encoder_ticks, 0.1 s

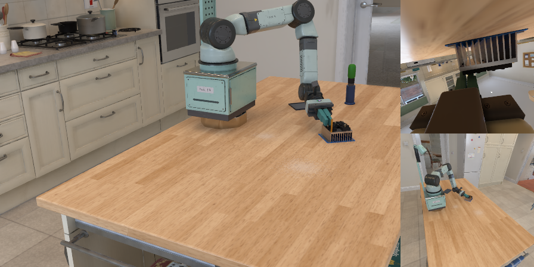R joints -53 77 -23 112 -85 53 6, 450 -5 68, 60 -76 -25, 78 62 0, 6. Camera 955 -1665 642, -51 79 -34, 85 53 -4
1445,2929,1791,3318,1084,2646,2111,6

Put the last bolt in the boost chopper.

1445,2929,1792,3317,1085,2647,2108,21
